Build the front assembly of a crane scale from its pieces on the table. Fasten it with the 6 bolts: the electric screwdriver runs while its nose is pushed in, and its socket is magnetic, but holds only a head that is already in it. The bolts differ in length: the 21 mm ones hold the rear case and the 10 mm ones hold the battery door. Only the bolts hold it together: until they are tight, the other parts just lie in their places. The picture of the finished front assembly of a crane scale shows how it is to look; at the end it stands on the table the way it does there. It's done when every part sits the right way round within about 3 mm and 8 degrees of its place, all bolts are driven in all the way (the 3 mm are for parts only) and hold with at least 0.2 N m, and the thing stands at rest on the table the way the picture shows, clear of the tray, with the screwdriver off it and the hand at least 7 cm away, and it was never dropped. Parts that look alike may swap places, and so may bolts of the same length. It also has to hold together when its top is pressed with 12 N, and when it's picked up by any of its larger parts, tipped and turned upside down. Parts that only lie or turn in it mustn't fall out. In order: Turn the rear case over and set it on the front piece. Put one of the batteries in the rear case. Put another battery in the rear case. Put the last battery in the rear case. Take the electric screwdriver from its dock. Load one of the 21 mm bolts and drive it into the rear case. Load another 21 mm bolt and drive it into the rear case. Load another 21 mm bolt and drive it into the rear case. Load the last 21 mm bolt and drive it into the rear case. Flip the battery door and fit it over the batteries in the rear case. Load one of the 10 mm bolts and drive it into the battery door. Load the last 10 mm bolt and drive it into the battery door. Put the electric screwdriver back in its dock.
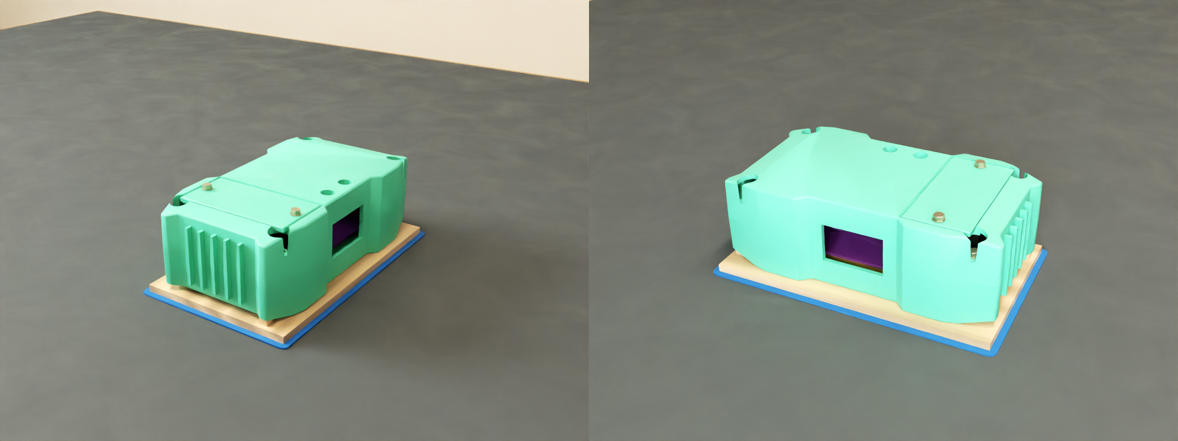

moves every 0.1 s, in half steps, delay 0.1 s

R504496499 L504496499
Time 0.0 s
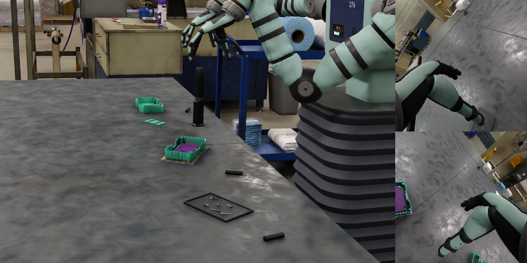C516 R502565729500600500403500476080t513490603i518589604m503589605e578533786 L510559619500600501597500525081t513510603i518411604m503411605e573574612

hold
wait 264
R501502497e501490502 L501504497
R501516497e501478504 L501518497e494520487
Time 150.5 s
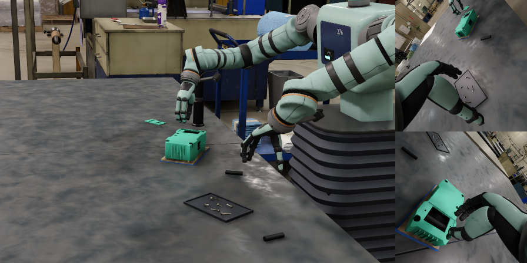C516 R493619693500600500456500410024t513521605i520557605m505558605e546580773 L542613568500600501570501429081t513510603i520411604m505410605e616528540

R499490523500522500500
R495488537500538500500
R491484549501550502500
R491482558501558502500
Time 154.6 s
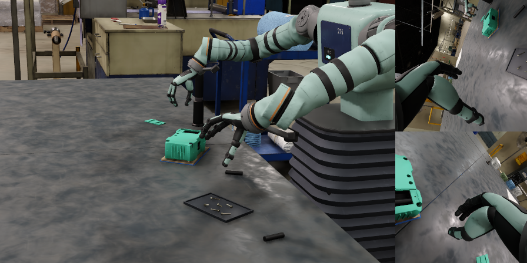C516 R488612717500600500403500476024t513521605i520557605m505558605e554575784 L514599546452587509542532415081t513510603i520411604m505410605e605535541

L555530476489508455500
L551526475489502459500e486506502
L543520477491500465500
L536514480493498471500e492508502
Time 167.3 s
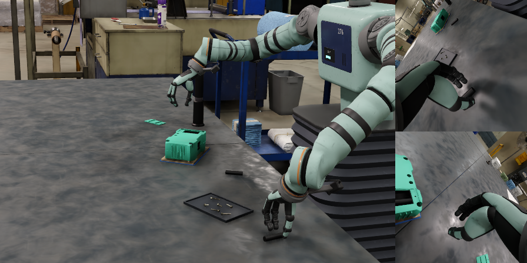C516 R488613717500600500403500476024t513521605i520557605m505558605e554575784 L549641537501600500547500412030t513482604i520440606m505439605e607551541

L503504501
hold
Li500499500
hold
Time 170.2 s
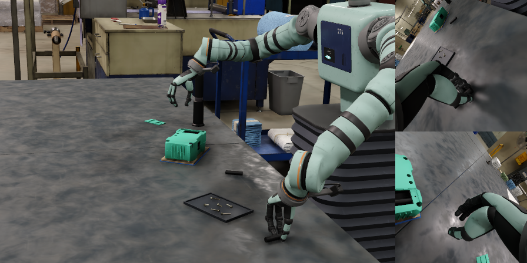C516 R488613717500600500403500476024t513521605i520557605m505558605e554575784 L549642537501600500547500412008t513475606i520455606m506454605e607552541

hold
hold
hold
hold
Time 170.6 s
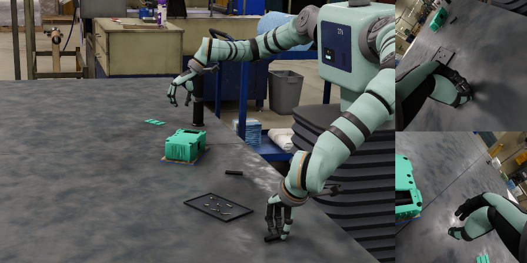C516 R488613717500600500403500476024t513521605i520557605m505558605e554575784 L549642537501600500547500412007t513474605i520454605m505455605e607552541

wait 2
Lm500504498
hold
L501498502t501486496m500504499
L499486503t501487496i499504498m500503499
L499468504t501488497
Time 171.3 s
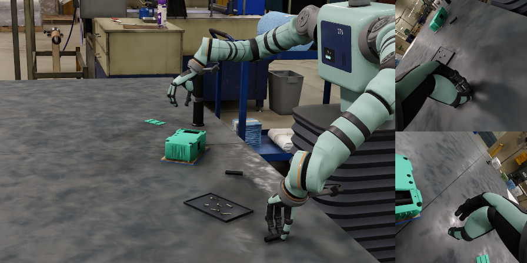C516 R488613717500600500403500476024t513521605i520557605m505558605e554575784 L549642537501600500547500412007t513473605i520454605m505454605e607552541

L501444502t501490497
L502426499
L503432501t501491498i499504499
L503450501
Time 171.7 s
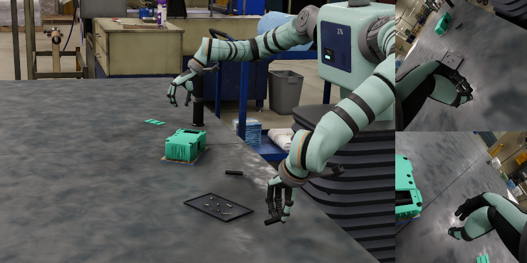C516 R488613717500600500403500476024t513521605i520557605m505558605e554575784 L549630537501600500547500412007t513473605i520453605m505454605e610545540

L500472500
L500488500
Lt500492497
hold
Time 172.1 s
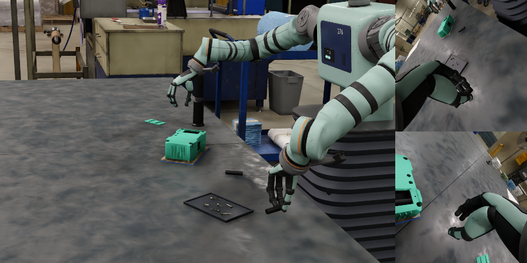C516 R488613717500600500403500476024t513521605i520557605m505558605e554575784 L549625537501600500547500412007t513473605i520453606m505454605e612541539

Lt500492498
hold
hold
hold
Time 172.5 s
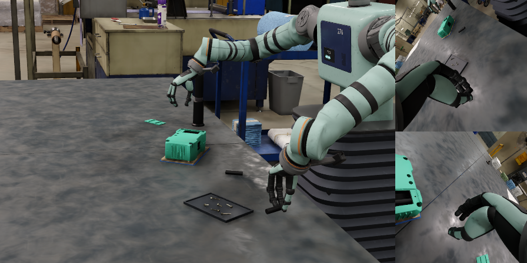C516 R488613717500600500403500476024t513521605i520557605m505558605e554575784 L549625537501600500547500412008t513474605i520453605m505454605e612541539

R501494502
R503484501
R503476501
R503476501
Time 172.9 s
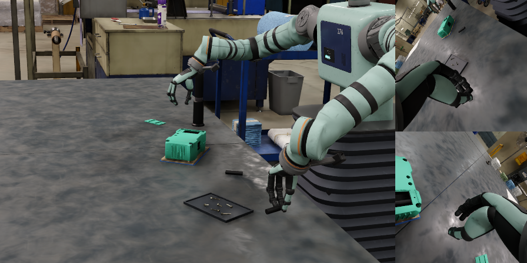C516 R489611717500600500403500476024t513521605i520557605m505558605e554574784 L549625537501600500547500412007t513473605i520453605m505454605e612541539

R502480499
R500488500
hold
hold
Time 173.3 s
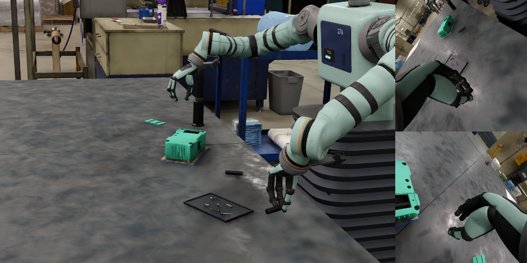C516 R488608717500600500403500476024t513521605i520557605m505558605e553572785 L549625537501600500547500412007t513473605i520453605m505454605e612541539

hold
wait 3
B500498500
B500492500
Lt501492498 B500482500
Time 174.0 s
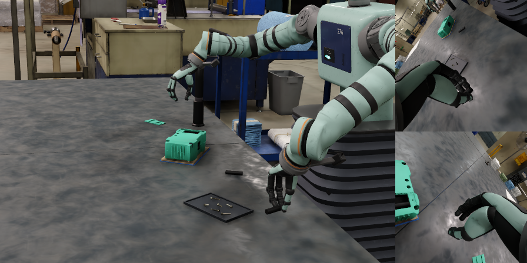C516 R488608717500600501403500476024t513521605i520557605m505558605e553572785 L548625537501600501547500412007t513473605i520453605m505454605e612541540

B500471500
R500500513 B501462500
B501453500
L501496504 B500446499
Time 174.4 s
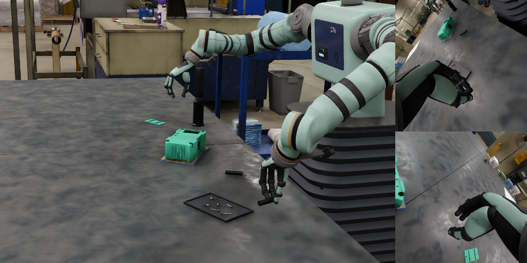C516 R485608731500600501403500476024t513521605i520557605m505558605e550572797 L545625551501600501547500412008t513474605i520453605m505454605e609540551

B500440499
B501436500
B501434500
B501434500
